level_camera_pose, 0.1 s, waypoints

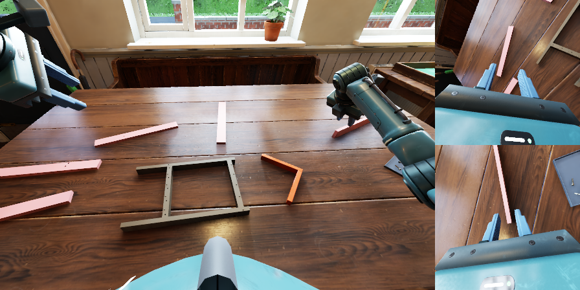R 464 350 527, 50 82 27, 47 0 -88, 32. L -298 160 339, 10 76 64, 38 57 -73, 48. Base. Head 0 42. Camera 435, 0 67 74, 100 0 0
R616588382550582527547500412032 L425540335510576564538557427048 B500500500 E500500

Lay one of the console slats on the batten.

R617594383550582528548501412032 L425540335511576564537557426048 E500501
